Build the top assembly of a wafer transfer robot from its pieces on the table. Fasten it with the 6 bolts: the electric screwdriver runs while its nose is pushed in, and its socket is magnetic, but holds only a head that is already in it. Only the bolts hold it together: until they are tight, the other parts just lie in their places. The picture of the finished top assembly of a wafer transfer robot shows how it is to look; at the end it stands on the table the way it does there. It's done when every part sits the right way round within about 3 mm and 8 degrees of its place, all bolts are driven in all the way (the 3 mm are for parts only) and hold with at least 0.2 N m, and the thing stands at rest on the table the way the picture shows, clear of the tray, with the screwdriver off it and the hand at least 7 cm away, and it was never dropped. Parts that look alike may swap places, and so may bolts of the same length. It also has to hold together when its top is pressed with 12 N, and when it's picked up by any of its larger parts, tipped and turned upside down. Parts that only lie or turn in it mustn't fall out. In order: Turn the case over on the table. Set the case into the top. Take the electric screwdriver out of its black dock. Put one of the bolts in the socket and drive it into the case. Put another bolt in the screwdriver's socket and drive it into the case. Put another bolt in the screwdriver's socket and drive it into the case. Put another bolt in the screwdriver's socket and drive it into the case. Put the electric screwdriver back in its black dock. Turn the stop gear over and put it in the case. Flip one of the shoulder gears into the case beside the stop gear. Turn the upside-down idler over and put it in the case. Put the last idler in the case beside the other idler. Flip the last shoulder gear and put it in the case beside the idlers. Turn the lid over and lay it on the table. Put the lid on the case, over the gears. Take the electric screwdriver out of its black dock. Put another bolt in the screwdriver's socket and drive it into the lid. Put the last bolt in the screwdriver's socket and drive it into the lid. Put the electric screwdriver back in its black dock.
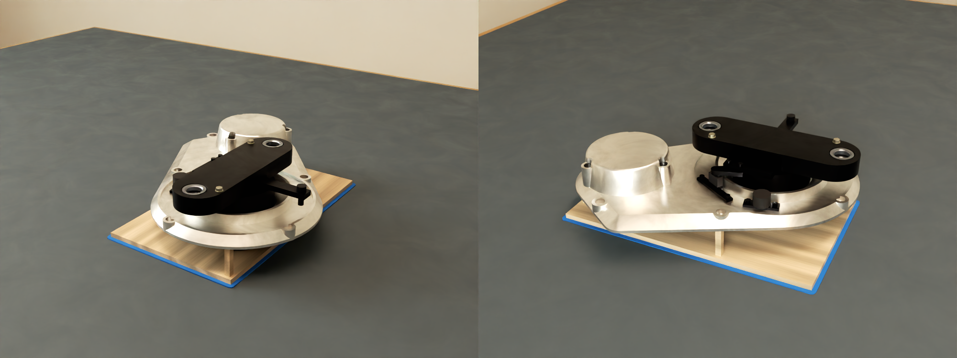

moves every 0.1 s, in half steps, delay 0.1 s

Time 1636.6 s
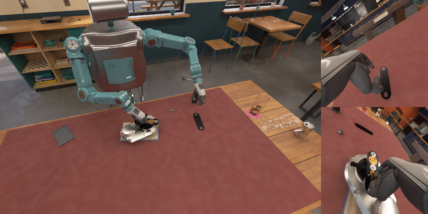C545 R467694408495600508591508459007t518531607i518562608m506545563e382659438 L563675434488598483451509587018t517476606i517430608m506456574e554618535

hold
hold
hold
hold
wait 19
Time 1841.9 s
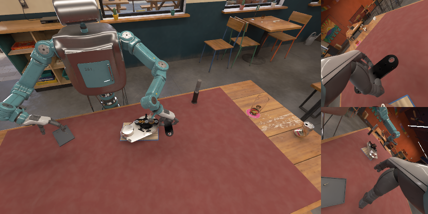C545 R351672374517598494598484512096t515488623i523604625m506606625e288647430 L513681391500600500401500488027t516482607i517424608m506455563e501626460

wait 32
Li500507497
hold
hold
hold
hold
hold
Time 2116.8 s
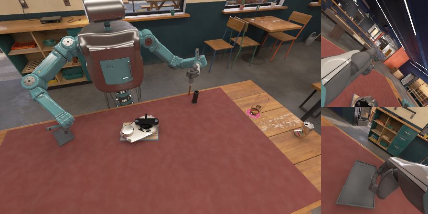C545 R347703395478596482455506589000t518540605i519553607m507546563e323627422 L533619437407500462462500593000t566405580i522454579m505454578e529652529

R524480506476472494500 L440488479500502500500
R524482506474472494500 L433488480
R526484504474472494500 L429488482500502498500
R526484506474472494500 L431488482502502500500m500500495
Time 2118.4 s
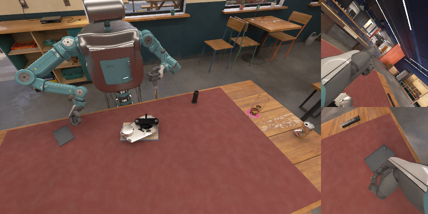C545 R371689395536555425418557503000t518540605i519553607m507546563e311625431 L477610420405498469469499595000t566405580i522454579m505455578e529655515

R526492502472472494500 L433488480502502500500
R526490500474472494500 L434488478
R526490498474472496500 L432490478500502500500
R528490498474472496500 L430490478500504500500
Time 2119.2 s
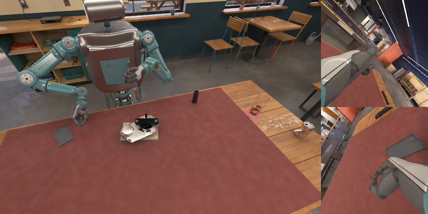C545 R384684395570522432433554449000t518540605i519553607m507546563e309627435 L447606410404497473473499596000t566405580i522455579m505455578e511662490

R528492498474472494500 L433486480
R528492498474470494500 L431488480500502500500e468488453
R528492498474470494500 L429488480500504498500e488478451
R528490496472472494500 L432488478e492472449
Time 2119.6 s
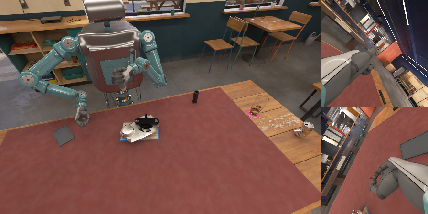C545 R390682395584507445448544427000t518540606i519553607m507545563e309628436 L433603406403496474474498597000t566405580i522455579m505455577e501662479

R528492496472472494500 L432488478500502500500e488470451
R528492496474472494500 L431490480500502500500e488468451
R528490496474472494500 L433488480e486466451
R530490497474472496500 L433488480502502500500e474470456
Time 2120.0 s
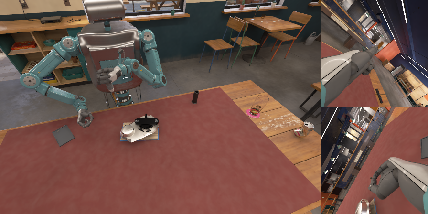C545 R397680395593494464467530410000t518540606i519553607m507545562e311630434 L418601401403496477477498597000t566405580i522455579m505455577e498656469

R531490495474472496500 L433488480
R531492495474470494500 L435488480500502498500
R530492497474472494500 L441490483500502498500i501501495e456482472
R530492497476474496500 L451492486m500500495e474478474
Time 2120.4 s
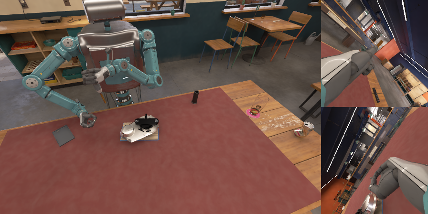C545 R404678395598485487488513401000t518540606i519553607m507545562e315632431 L404599397402496478478497598000t566405580i522455579m505455577e489651461

R526492498480478496500 L459496490e486476477
R520494498484484497500 L468494493500502500500e492478481
R512496499490488497500 L478496494i500501495e495484488
hold
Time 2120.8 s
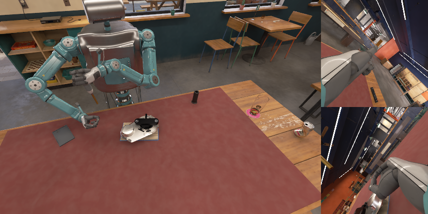C545 R409676395598481505505498400000t518540606i519553607m507545562e320633428 L395597395402496479479497598000t566405580i522455578m505455577e485646456

R502500500
Li500500494
L500500500m500500495
hold
hold
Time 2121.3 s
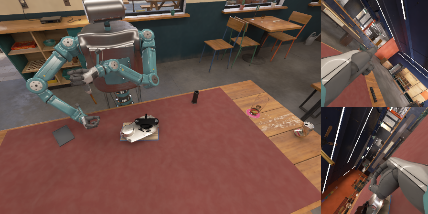C545 R410676396598481508508496400000t518540606i519553607m507545562e321633427 L394597394402496480480497598000t566405580i522456578m505455577e485645456

L500498500
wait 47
Rt500505498
hold
hold
hold
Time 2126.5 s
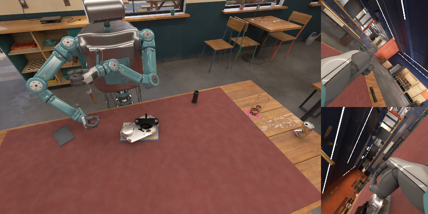C545 R410676396598481508507496400000t518541606i519553607m507545562e321633427 L393597394402496480480497598000t566405580i522456578m505455577e485645456

hold
Ri501496497
hold
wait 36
Ri501496498
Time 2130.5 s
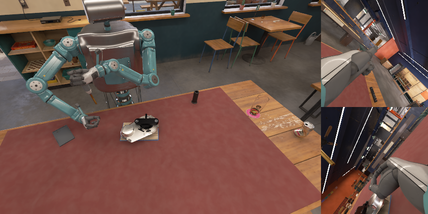C545 R410676396598481508507496400000t518541606i519553607m507545563e321633427 L393597394402496480480497598000t566405580i522456578m505455577e485645456

hold
Rt500504497
hold
hold
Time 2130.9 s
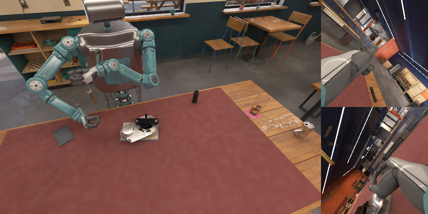C545 R410676396598481508507496400000t518541606i520553607m507546563e321633427 L393597394402496480480497598000t566405580i522456578m505455577e485645456

hold
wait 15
Rt501505497
hold
R500500500498502500500 L500504500500498498500e504500500
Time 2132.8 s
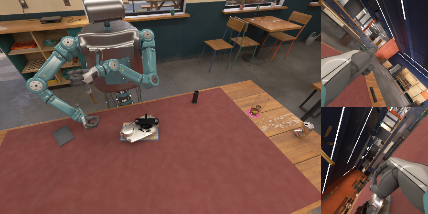C545 R410676396598481508507496400000t518541606i520553607m507546563e321633427 L393597394402496480480497598000t566405580i522456578m505455577e485645456

R500500500498504500500 L500518498498496500500e510506505
R500500500500508500500 L502536496494492501500e511516513
R498502500502512500500 L503556492490486501500m500500495e508530525
R498502502500514500500 L503566490488484501500e497540536
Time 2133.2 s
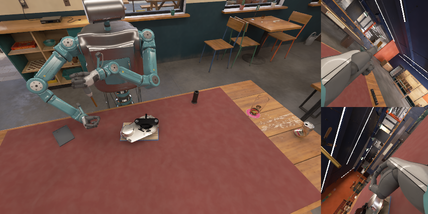C545 R410676395598481504503495400000t518541606i520553607m507545563e321634427 L394603393403494475475500597000t566405580i522456578m505455577e486647457

R500500502500514500500 L499566492488486501500e493540538
R502498502500512500500 L499558494490488503500i500500495e491532533
R502498502500510500500 L500546496494490501500e492524527
R500500500500508500500 L500532498496492502500m500500495e492516519
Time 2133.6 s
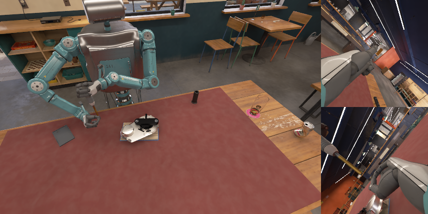C545 R410676395598481495494496400000t518541606i520553607m507546563e321636429 L394616391406490467466507594000t566405580i522456578m505456577e485655464

R500500500
L498504498
L500500498500500498500
hold
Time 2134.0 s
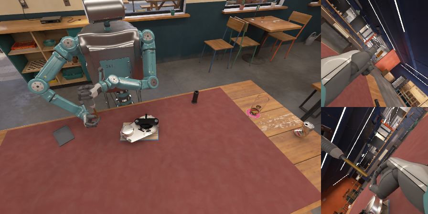C545 R410676395598481492491496400000t518541606i520553607m507546563e321636429 L394619391407489464463508593000t566405580i521456578m505456577e483657467

hold
hold
L500498500
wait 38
Rt502505497
hold
hold
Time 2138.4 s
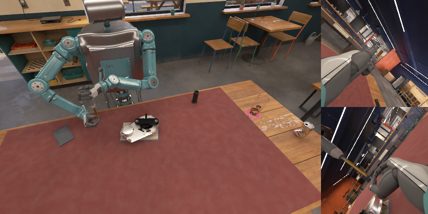C545 R410676395598481492491496400000t518541606i520553607m507546563e321636429 L394619391407489464463509593000t566405580i521456578m505456577e483657467

Rt501505497
hold
hold
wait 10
R500496502
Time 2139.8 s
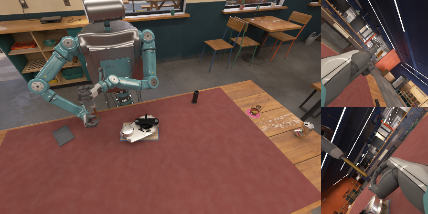C545 R410676395598481492491496400000t519540606i520553607m507546563e321636429 L394619391407489464463509593000t566405580i521456578m505456577e483657467

R502488504
R502488504
R502494502
hold
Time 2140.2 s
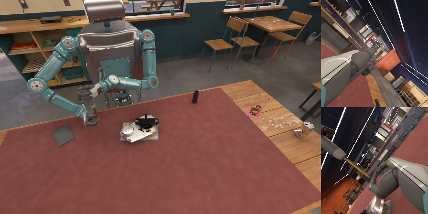C545 R410674396598481492491496400000t519540606i520553607m507546563e320635429 L394619391407489464463509593000t566405580i521456578m505456577e483657467

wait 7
Rt500505497
hold
hold
hold
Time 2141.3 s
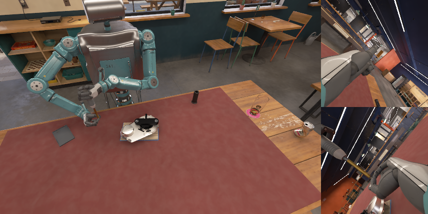C545 R410674396598481492491496400000t519540606i520553607m507546563e320635429 L394619391407489464463509593000t566405580i521456578m505456577e483657467

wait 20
Ri500497498
hold
hold
hold
hold
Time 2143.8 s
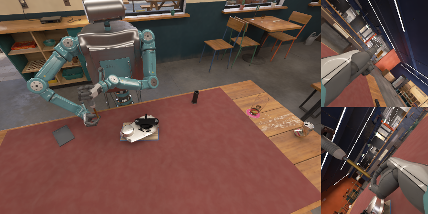C545 R410674396598481492491496400000t519541606i519553607m507546563e320635429 L394619391407489464463509593000t566405580i521456578m505456577e483657467

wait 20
R500498500
hold
R498496500
R498496500
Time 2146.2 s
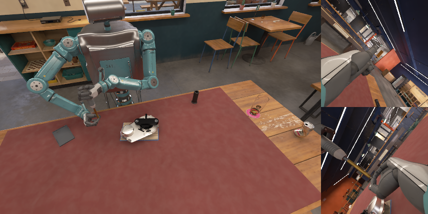C545 R410674396598481492491496400000t519541606i519553607m507545563e320635429 L394619391407489464463509593000t566405580i521456578m505456577e483657467

R500496500
R500496498
hold
hold
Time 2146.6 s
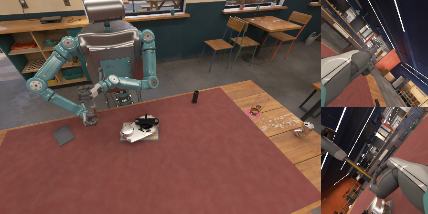C545 R410673396598481492491496400000t519541606i519553607m507545563e319635429 L394619391407489464463509593000t566405580i521456577m505456577e483657467

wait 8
Rt500505497
hold
hold
R500502500
R500504500
R500508502
R500508502
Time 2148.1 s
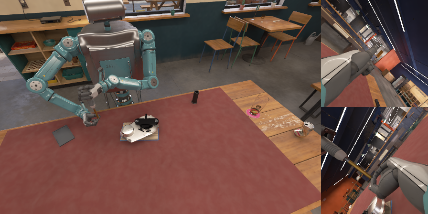C545 R410673395598481492491496400000t519541606i519553607m507545563e319635429 L394619391407489464463509593000t566405580i521456577m505456577e483657467

R500506500
hold
Ri501496499
Rt500505497
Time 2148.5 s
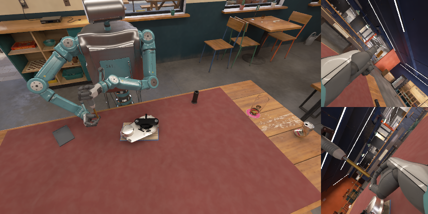C545 R410674395598481492491496400000t519541605i519553607m507545563e320636430 L394619391407489464463509593000t566405580i521456577m505456577e483657467

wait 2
Rt500504498i500497499
Rt500503499i500498499m500499502
Rm500499503
Rm500499503
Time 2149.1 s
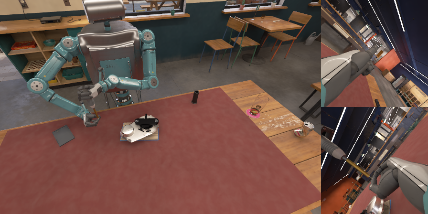C545 R410674395598481492491496400000t517541606i519551607m507545563e320636430 L394619391407489464463509593000t566405580i521456577m505456577e483657467

Rm500499502
Rm500500502
hold
hold
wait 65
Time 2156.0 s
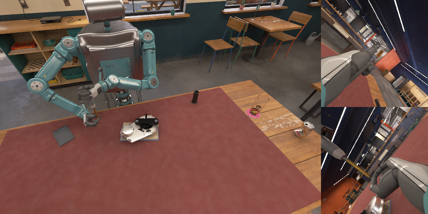C545 R410674395598481492491496400000t517542606i519552607m507544567e320636430 L394619391407489464463509593000t566405580i521456577m505456577e484657467

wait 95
Li501500495
hold
hold
hold
hold
hold
hold
hold
hold
hold
hold
hold
hold
hold
hold
hold
hold
hold
hold
hold
hold
hold
hold
hold
hold
hold
hold
hold
hold
hold
hold
R500500502i500498499
Rt501500499i500501500m500500502
Rt501495500i499506500m500499505
R500500500t501491501i499509501m500500504
Rm500501503
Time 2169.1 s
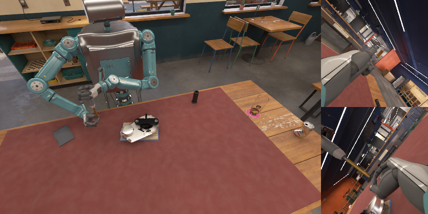C545 R410674396598481492491496400000t518539606i519555607m507544570e320636430 L394619391407489464463509593000t566405580i522457577m505456577e484657467

Rm500500502 Lm500500495
Rm500500502
hold
R500502500m500500502 L502498502
R498510500500500504500 L516500503
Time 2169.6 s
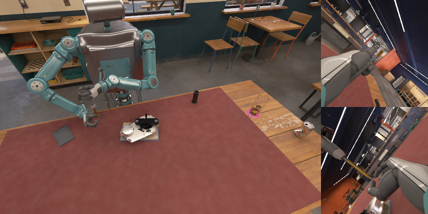C545 R410674396598481492491496400004t518533607i518561608m507544573e320636430 L394619391407489464463509593000t566405580i522457577m505456576e483657467

R498516498499498508500 L536504505
R512520497501498514500 L562508507
R531520495500496520500 L579510511e574502524
R551518492500496528500 L593514512500500500500i500500494e586500531
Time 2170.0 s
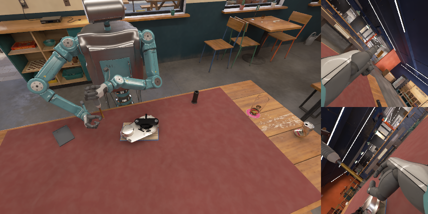C545 R412678395599489493493495400005t518533607i518561608m507544574e320636429 L403620392407489464463509593000t566405580i522457577m505456576e490658469

R561516489501496532500e522490476 L601516513e591496540
R565512489501494532500 L603522513e588492548
R565508487501494532500 L603524511m500500495
R565506487501494534500 L603526511498500500500e575488559
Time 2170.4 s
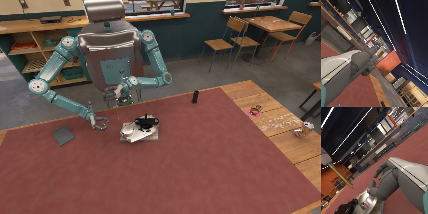C545 R425682393599511497498494400005t518533607i518561608m507544574e325635425 L425624395407489464463509593000t566405580i522457577m505456576e508658478

R565504489501494534500 L601528513
R559506491501494530500 L591532514i500500495
R549506494502496526500 L577536513m500500495
R537506495500498520500e539480471 L554536507
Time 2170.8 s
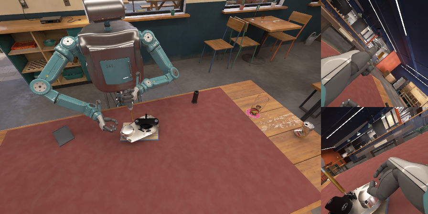C545 R437685391594533501503496400005t518533607i518561608m507544574e332632419 L445631398407488464463509592000t566405580i522457577m505457576e522656491

R526502496499498514500 L534530503500500500500
R514502495 L516518501i501500494m501500495
R504500498 L504506500500500500500
hold
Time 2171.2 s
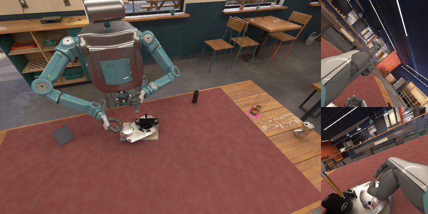C545 R442686390591541502504496400005t518533607i518561608m507544574e339629415 L452636398407488464463509592000t566405580i522458576m505457576e524657498

Lm500500494
hold
hold
hold
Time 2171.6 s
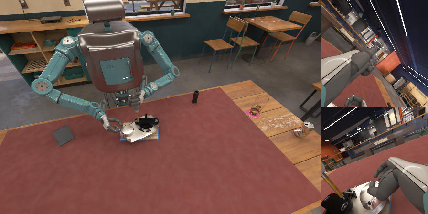C545 R442685390591541502504496400005t518533607i518561608m507544574e339629415 L452636398408487464463509592000t566405580i522458576m505458575e523657498

hold
hold
hold
hold
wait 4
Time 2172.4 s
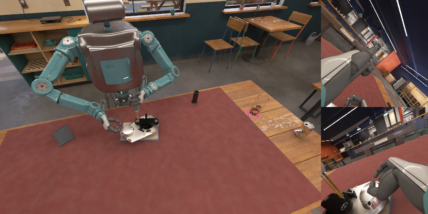C545 R442685390591541502504496400005t518533607i518561608m507544574e339629415 L452636398408487464463509592000t566405580i522458576m505458575e523657498

hold
hold
hold
hold
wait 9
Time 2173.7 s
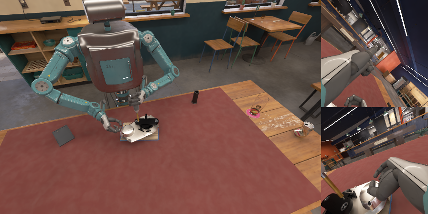C545 R442685390591541502504496400005t518533607i518561608m507544574e339629415 L452636398408487464463509592000t566405580i522458576m505458575e523657498

hold
hold
hold
hold
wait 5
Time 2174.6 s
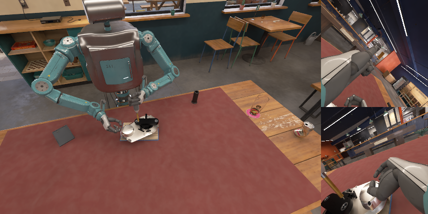C545 R442685390591541502504496400005t518533607i518561608m507544574e339629415 L452636398408487464463509592000t566405580i522458576m505458575e523657498

hold
hold
hold
hold
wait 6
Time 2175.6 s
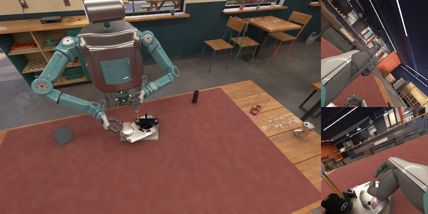C545 R442685390591541502504496400005t518533607i518561608m507544574e339629415 L452636398408487464463509592000t566405580i522458576m505458575e523657498

hold
hold
hold
hold
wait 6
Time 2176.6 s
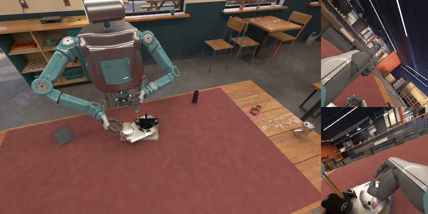C545 R442685390591541502504496400005t518533607i518561608m507544574e339629415 L452636398408487464463509592000t566405580i522458576m505458575e523657498

hold
hold
hold
hold
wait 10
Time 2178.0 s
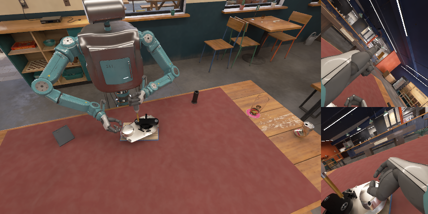C545 R442685390591541502504496400005t518533607i518561608m507544574e339629415 L452636398408487464463509592000t566405580i522458576m505458575e523657498

hold
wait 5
Li500500494
hold
hold
